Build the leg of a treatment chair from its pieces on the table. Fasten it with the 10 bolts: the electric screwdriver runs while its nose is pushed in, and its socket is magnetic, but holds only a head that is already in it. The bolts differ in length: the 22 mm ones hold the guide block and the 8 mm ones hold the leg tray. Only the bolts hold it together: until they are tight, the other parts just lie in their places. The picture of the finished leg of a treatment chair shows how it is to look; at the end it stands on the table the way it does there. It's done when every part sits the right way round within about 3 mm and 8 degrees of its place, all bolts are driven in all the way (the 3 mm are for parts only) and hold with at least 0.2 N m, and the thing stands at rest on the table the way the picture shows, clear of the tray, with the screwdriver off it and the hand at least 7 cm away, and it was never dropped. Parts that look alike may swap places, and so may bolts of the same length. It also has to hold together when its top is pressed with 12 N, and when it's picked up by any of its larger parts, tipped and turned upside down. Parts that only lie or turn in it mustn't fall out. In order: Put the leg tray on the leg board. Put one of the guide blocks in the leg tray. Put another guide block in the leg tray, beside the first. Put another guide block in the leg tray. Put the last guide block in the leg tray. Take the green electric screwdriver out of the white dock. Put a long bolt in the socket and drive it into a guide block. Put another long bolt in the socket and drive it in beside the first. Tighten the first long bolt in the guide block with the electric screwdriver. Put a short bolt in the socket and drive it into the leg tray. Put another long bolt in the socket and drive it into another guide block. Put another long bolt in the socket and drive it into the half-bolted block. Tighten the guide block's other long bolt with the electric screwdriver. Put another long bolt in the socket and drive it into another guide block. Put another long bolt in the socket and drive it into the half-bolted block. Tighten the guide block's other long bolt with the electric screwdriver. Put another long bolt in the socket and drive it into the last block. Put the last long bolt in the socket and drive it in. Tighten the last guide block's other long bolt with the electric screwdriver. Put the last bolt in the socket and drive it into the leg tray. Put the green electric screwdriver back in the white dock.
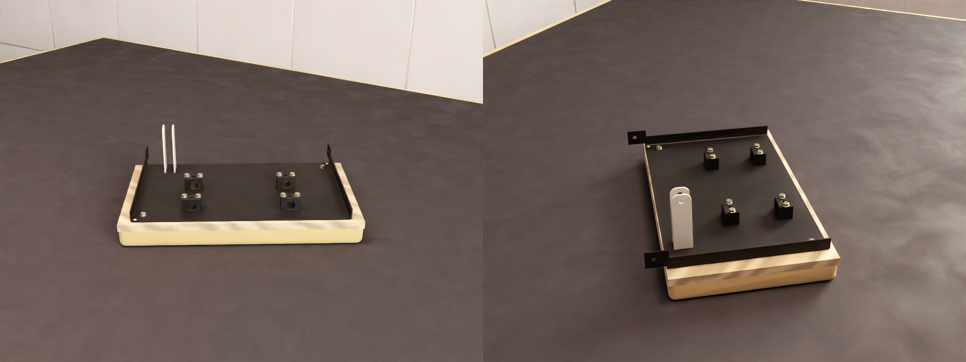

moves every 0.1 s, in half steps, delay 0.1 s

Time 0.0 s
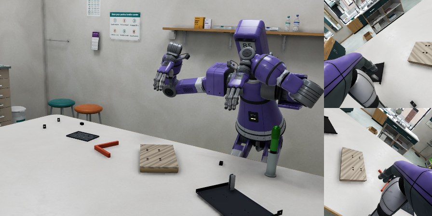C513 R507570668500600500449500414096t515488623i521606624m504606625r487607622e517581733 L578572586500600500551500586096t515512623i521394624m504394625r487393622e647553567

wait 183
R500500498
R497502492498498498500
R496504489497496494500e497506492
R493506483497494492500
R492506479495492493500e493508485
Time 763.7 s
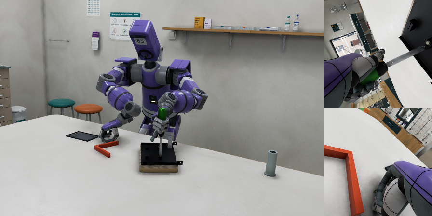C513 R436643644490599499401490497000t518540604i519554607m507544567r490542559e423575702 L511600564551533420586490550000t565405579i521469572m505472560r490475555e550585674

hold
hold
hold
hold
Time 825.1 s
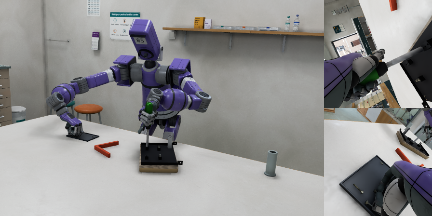C513 R389642660500600500596500472000t518540605i519554606m507544566r490541558e378585734 L496601591550534420586491550000t566405579i521469572m505472560r490475555e556589677

Rt500501500i500500501m500500497r500501497
Rt500498501i500502501m500501500r500501500
Rm500500504r500500504
Rm500500506r500499506
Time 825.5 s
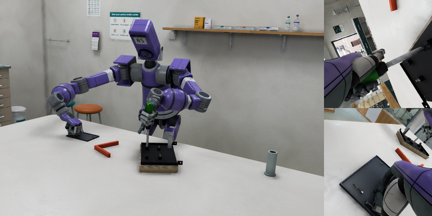C513 R389642660500600500596500472000t518539605i519555606m507544566r490542558e378585734 L496601591550534420586491550000t566405579i521469572m505472560r490475555e556589677

R500504498t500497501i499504502m499500506r500499506
Ri499505502m499500506r500499505
Rm500500502r500499504
R500506500t499500501i499502502m500500502
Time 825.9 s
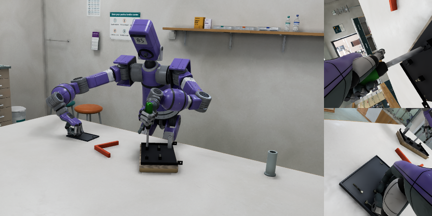C513 R389642660500600500596500472000t518537606i519557607m506543573r490540565e378585733 L496601591550533420586491550000t566405579i521469572m505472560r490475555e556589677

Rt500504501i500497502
R500508500i500497501
Rt500504500i500496501
Rt500499499i500500501
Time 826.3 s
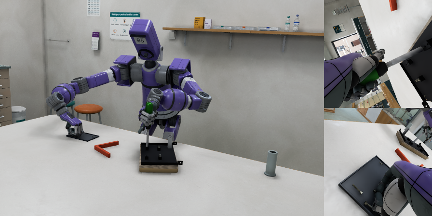C513 R390642659500600499596500472000t518541606i519554607m506543574r490540566e378585733 L496601591550534420586491550000t566405579i521469572m505472560r490475555e556590677

Rt500501498i500498499r500500499
R496510501t500503498i500497499m500500497r500500497
hold
Rm500500497r500500497
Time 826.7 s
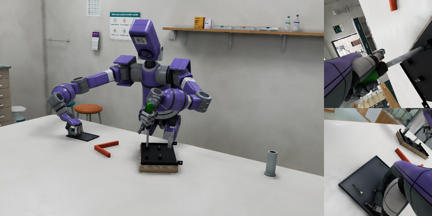C513 R390642659500600500596499472000t518540605i519554607m506543571r490540564e378585733 L496601591550534420586491550000t566405579i521469572m505472560r490475555e556590677

Rt501504498i501497499m500500497r500500497
Ri501496499m500500497r500500497
Rt501505497i501495498m500500497r500500497
Rt500505498m500500497r500501497
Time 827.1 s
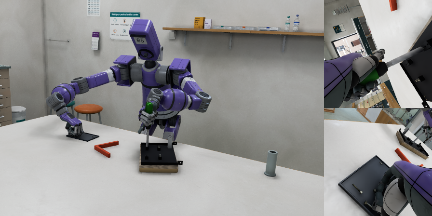C513 R389642659500600500596499472000t518541605i519554606m506544568r490540560e378585733 L496601591550534420586491550000t566405579i521469572m505472560r490475555e556590677

Rm500500497
Rm500500497r500501498
Rm500501498r500501498
Rm500501498
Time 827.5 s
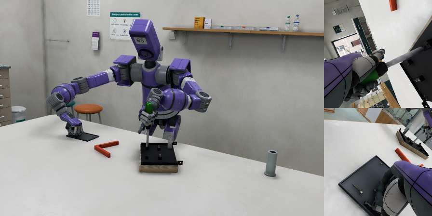C513 R389642659500600500596499472000t518541605i519554607m506544564r490542556e378585733 L496601591550534420586491550000t566405579i521469572m505472560r490475555e556590677

Rr500501499
Rm500501499r500501499
hold
hold
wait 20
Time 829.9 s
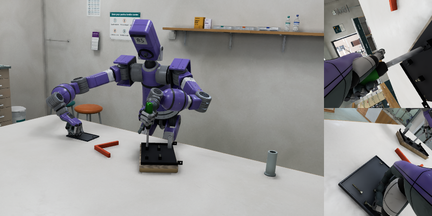C513 R389642659500600500596499472000t518541605i519554607m506545563r490543555e378585733 L496601591550534420586491550000t566405579i521469572m505472560r490475555e556590677

hold
hold
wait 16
Rt500505497
Rt500504498i500497499
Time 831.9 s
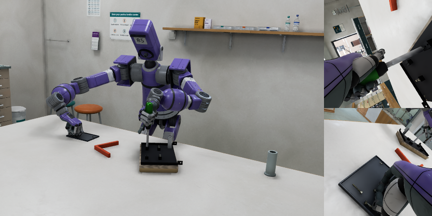C513 R389642659500600500596499472000t518541605i519554607m506545563r490543555e378585733 L496601591550534420586491550000t566405579i521469572m505472560r490475555e556590677

R498506500t500503499
R498502500t500502499i500498500m500500501r500500501
R498498500m500499502
R498492500i500499500r500500502
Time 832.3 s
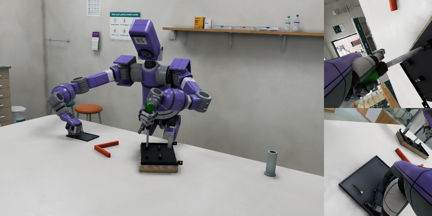C513 R389642659500600500596500472000t518541606i519554607m506545563r490543556e378585733 L496601591550534420586491550000t566405579i521469572m505472560r489475555e556590677

R500486498t500501499m500499502r500499502
R500486498m500500502r500499502
Rm500500502r500499502
Rm500500502
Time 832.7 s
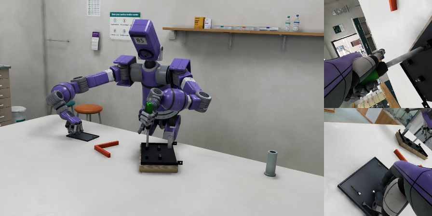C513 R389639659500600500596500472000t518541605i519554607m506544566r490542559e378584734 L496601591550534420586490550000t566405579i521469572m505472560r490475555e556589677

Rt500501500r500500501
Rr500500501
Rm500500501
hold
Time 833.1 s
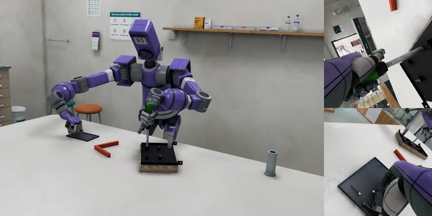C513 R389639659500600500596500472000t518541606i519554607m506544567r490541560e378584734 L496601591550534420586490550000t566405579i521469572m505472560r490475555e556589677

Rm500500501
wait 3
R500492500502500500500r500500501 L498500500
R500480500 L498496500
R502458498502508502500 L498488498
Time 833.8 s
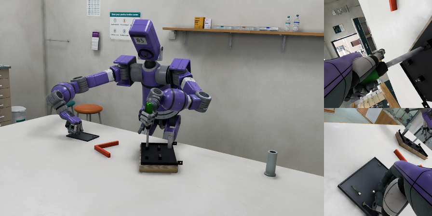C513 R389638659500600501596500472000t518541606i519554607m506544568r490541561e378583733 L496601591550534420586490550000t566405579i521469572m505472560r490475555e556589677

R501436496504520501500 L498478498
R503420491508534501500 L500464500500500502500
R506416489510546500500e482458515 L500458502503500504500
R511420484514556500500 L496450499508502513500
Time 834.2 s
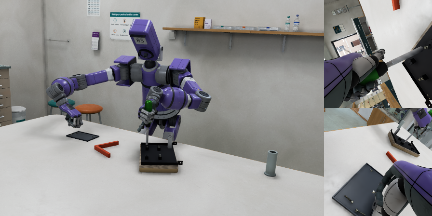C513 R390625658500600505590502456000t518541606i519554607m506544568r490541561e375577736 L495596591550534420586490550000t566405579i521469572m505472560r490475555e556587676

R513430484516562499500 L487448498516506524500
R517444483516566497500 L471452499524508534500
R519454483515568495500 L457460497529510542500
R521464482515568491500e493472507 L441470500534512547500
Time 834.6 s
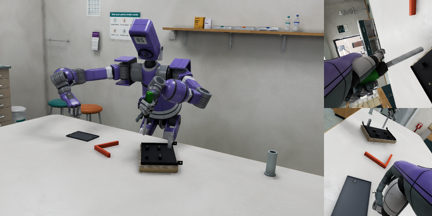C513 R393612655505599514563508423000t518541606i519554607m506544568r490541561e373570738 L491588590540551424589500546000t566405579i521469572m505472560r490475555e553582674

R523470480512568490500 L434480503536512547500
R523476480512568490500 L426490508536512547500
R525480481512568488500 L423500511536512545500
R527484481510568488500 L418508516536512543500
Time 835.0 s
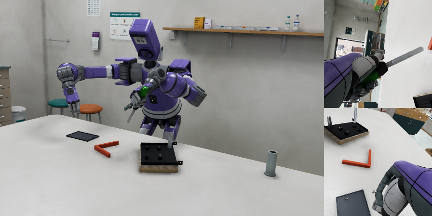C513 R397606652517597518527513405000t518541606i519554607m506544568r490541561e372566739 L478585592517575436590515541000t566405579i521469572m505472560r490475555e547581672

R527488479508568486500i500498499 L414516519537512540500
R529490479508568485500e503484493 L411524523537510538500
R533494480505568483500 L407530526537510538500e449516499
R535494480503566483500 L406540530535510537500
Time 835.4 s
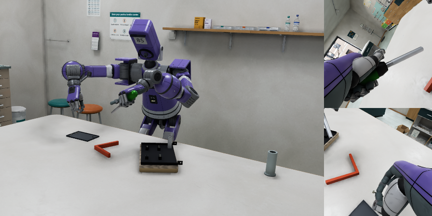C513 R404603647536593510476520405000t518541606i519554607m506544568r490541561e373563737 L457590597485591461586531541000t566405579i521469572m505472560r490475555e533584671

R535494480502564486500 L410542530530510531500
R533502480502558486500 L422552532524508522500
R533500478500552488500 L435544533517504517500
R525500481499536492500 L460532525510502509500
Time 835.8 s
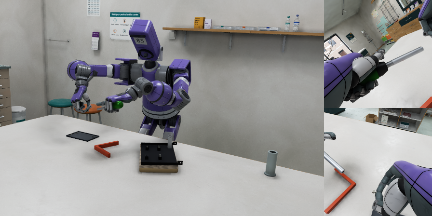C513 R411603642546588493441525423000t518541606i519554607m506544568r490541561e375561734 L439600604465592482581539543000t566405579i521469572m505472560r490475555e524589673

R518498487499520496500 L478520516
R509500490500508498500 L491508508
R503500495
hold
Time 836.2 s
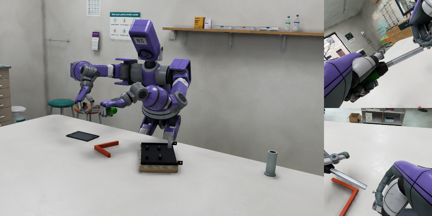C513 R415603639547587486432526431000t518541606i519554607m506544568r490541561e377561731 L435604608463592484581540543000t566405579i521469572m505472560r490475555e523591674

hold
hold
hold
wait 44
Rt500500501
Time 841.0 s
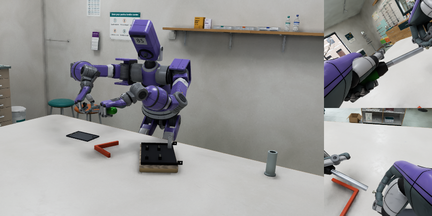C513 R415602639547587487432526431000t518541606i519554607m506544568r490541561e377561731 L435604608463592484581540543000t566405579i521469572m505472560r490475555e523591674

hold
hold
Rt500501500
Rt500502499
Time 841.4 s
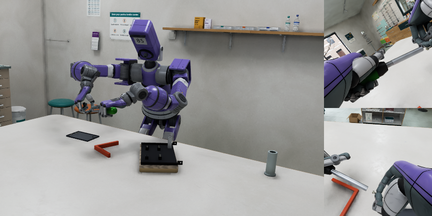C513 R415602639547587487432526431000t518540607i519553607m506544568r490541561e377561731 L435604608463592484581540543000t566405579i521469572m505472560r490475555e523591674

hold
hold
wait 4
Rt500502498
hold
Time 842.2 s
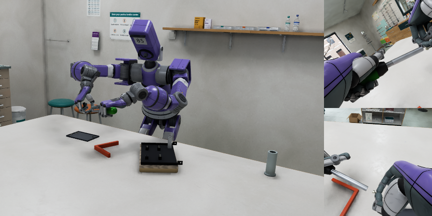C513 R415602639547587487432526431000t518540607i519553607m506544568r490541561e377561731 L435604608463592484581540543000t566405579i521469572m505472560r490475555e523591674

hold
Ri500499500
hold
hold
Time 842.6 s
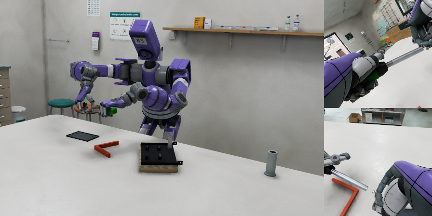C513 R415602639547587487432526431000t518540607i519553607m506544568r490541561e377561731 L435604608463592484581540543000t566405579i521469572m505472560r490475555e523591674

hold
hold
Rt500503498
hold
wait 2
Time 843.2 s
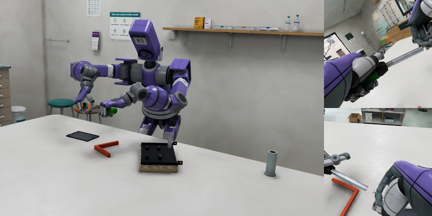C513 R415602639547587487432526431000t517540607i519553607m506544568r490541561e377561731 L435604608463592484581540543000t566405579i521469572m505472560r490475555e523591674

hold
Ri500499501
hold
hold
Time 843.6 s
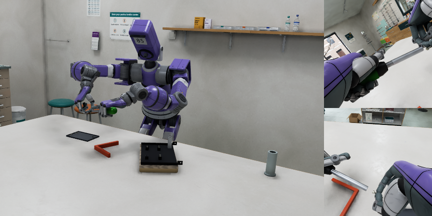C513 R415602639547587487432526431000t517540607i519554608m506544568r490541561e377561731 L435604608463592484581540543000t566405579i521469572m505472560r490475555e523591674

hold
hold
Ri501498498
hold
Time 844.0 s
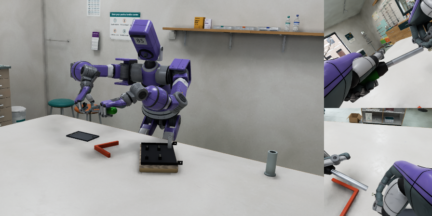C513 R415602639547587487432526431000t517541606i519554608m506544568r490541561e377561731 L435604608463592484581540543000t566405579i521469572m505472560r490475555e523591674

Ri500498498
hold
hold
hold
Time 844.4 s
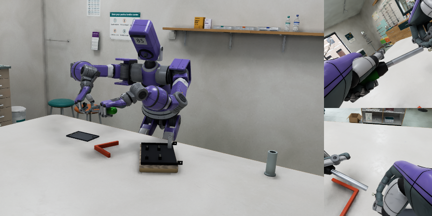C513 R415602639547587487432526431000t517541606i519554608m506544568r490541561e377561731 L435604608463592484581540543000t566405579i521469572m505472560r490475555e523591674

Rt501502499
hold
hold
hold
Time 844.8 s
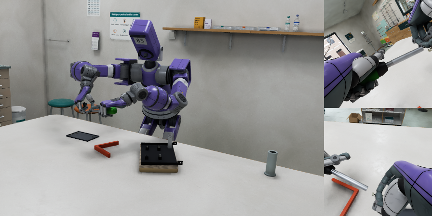C513 R415602639547587487432526431000t518540606i519554608m506544568r490541561e377561731 L435604608463592484581540543000t566405579i521469572m505472560r490475555e523591674

hold
hold
R502496500
R504494497
R506492497
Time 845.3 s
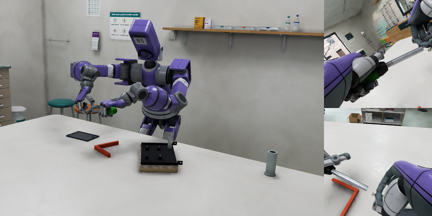C513 R415602638548587486432526431000t518540606i519554608m506544568r490541561e377561731 L435604608463592484581540543000t566405579i521469572m505472560r490475555e523591674

R506494497
R504494497
hold
hold
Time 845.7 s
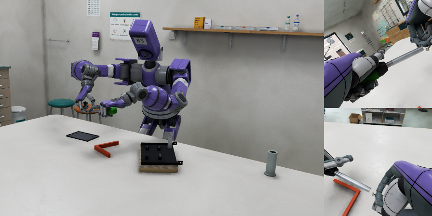C513 R416601638547587487432526431000t518540606i519554608m506544568r490541561e378561730 L435604608463592484581540543000t566405579i521469572m505472560r490475555e523591674

hold
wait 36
R500500500500502498500
R500500500497504494500
R500500500492508489500
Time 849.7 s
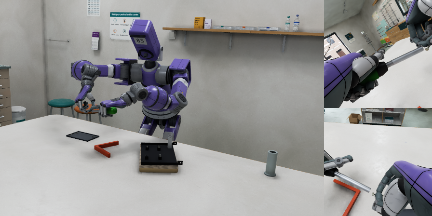C513 R416601638549586485432527432000t518540606i519554608m506544568r490541561e378561731 L435604608463592484581540543000t566405579i521469572m505472560r490475555e523591674

R498500502487512486500
R498502502485514482500
R500502502483514481500
R500502502482516479500i501497498 L500498500
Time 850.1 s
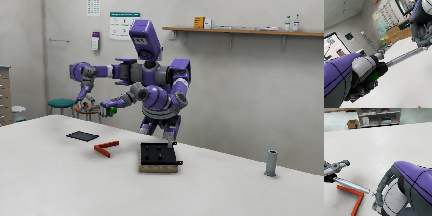C513 R416601637556578472429528436000t518540606i519554608m506544568r490541561e374565735 L435604608463592484581540543000t566405579i521469572m505472560r490475555e523591674

R498502502485514482500
R498500500487510486500t500501500
hold
R500500500497502496500t500502499i500499500
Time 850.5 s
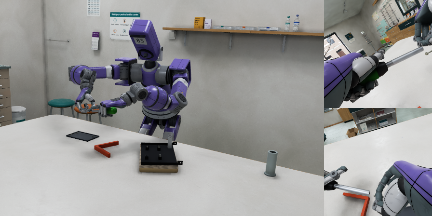C513 R416601637561569461427530438000t518541606i520553607m506544568r490541561e372568739 L435604608463592484581540543000t566405579i521469572m505472560r490475555e523591674

hold
R500500500500500500500
hold
hold
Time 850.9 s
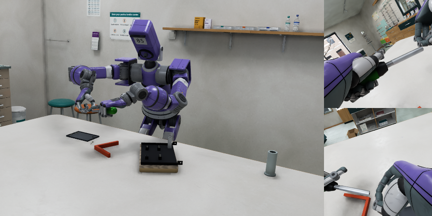C513 R416601637561569461427530438000t518541606i519553607m506544568r490541561e372568739 L435604608463592484581540543000t566405579i521469572m505472560r490475555e523591674

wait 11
R496496503t500500499i499500500m500500501 L504496497
R491488508t500496500i499504500m500500502r500499502 L509494492
R482478513t500492501i499507500m500501504r500499504 L515490483
R472468517t500492501i499507500r500499505 L520486476
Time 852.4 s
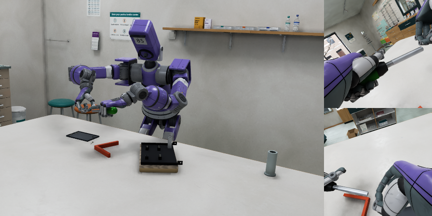C513 R415599638561569461427530438000t517539606i519555607m506544569r490541562e371567741 L436603607463592484581540543000t566405579i521469572m505472560r490475555e523591673

R472470517m500500502 L521468480498502498500
R480476514t500498500m500500502r500500501 L522450488493504495500
R489486508 L531430501486512488500
Rm500500501 L541416515479518481500
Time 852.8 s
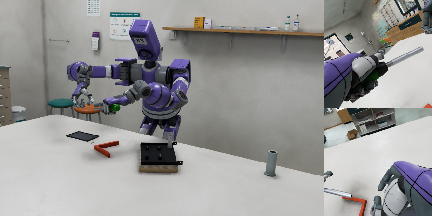C513 R410594641561569461427530438005t517532606i518561607m507544573r490540566e369565744 L440596603465592482583540540000t566405579i521469572m505472560r490475555e524585671

Rm500499501 L557416527470524477500
L571430535463528474500
L584442538459532475500
L590450541455534475500
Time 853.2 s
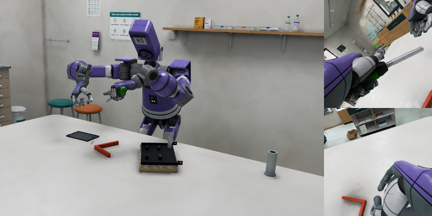C513 R410593641561569461427530438005t517532606i518561607m507543574r490540566e369565744 L453581608475591466593532516000t566405579i521469572m505472560r490475555e536580670

L597458544454536477500
L599468546452536480500
L603476545451536484500e607510534
L605482545449534486500
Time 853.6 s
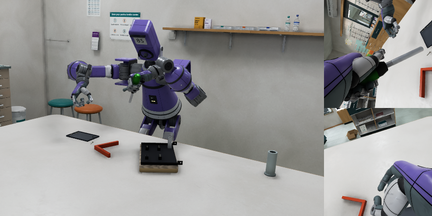C513 R410593641561569461427530438005t517532606i518561607m507543574r490540566e369565744 L473572615475578442597518483000t566405579i521469572m505472560r490475555e556581675

L607488547450534490500
L605492547448536493500
L603496543449536497500
L592500537453532500500
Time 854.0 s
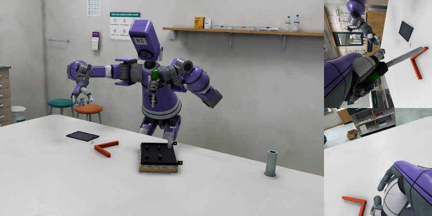C513 R410593641561569461427530438005t517532606i518561607m507543574r490540566e369565744 L494569624463553424590501457000t566405579i521469572m505472560r490475555e579585688

L574502528464526500500
L550502518476516500500
L526500510488508500500
hold
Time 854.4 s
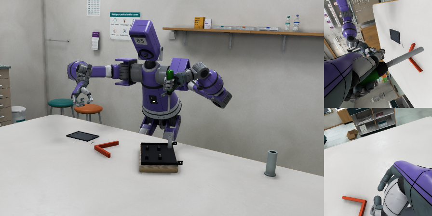C513 R410593641561569461427530438005t517532606i518561607m507543574r490540566e369565744 L507568629450534420582490444000t566405579i521469572m505472560r490475554e589587699

hold
hold
L502500500502500500500
hold
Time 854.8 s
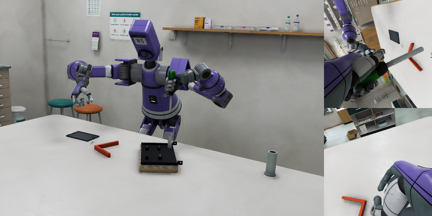C513 R410593641561569461427530438005t517532606i518561607m507543574r490540566e369565744 L507568629450534420582490444000t566405579i521469572m505472560r490475554e589587699

hold
L498500500502500500500
hold
hold
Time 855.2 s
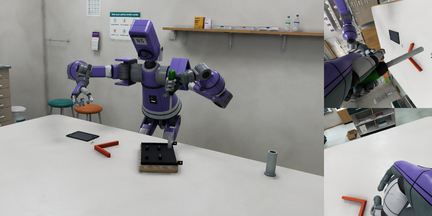C513 R410593641561569461427530438005t517532606i518561607m507543574r490540566e369565744 L507568629450534421582490444000t566405579i521469572m505472560r490475554e588587699

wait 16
R502496500503496508500
R504490499509492517500
R508484499518486531500
R510484498524482547500e534450450
